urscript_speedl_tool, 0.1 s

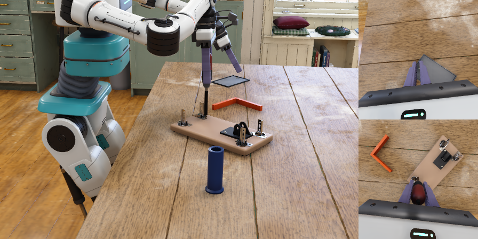R 98 452 1530, 6 100 -1, -18 0 -98, 33. L 269 573 2086, 50 87 -3, -4 -1 -100, 11. Base. Camera 619, 0 36 93, 100 -1 0

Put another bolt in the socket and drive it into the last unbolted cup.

speedl(in_tool([-0.009, 0.003, -0.001, 0.00, 0.00, 0.00]), a=5) # right
rq_move(255) # right
speedl(in_tool([0.000, 0.000, 0.000, 0.00, 0.00, 0.00]), a=5) # left
rq_move(234) # left
set_base([0.000, 0.000, 0.00])
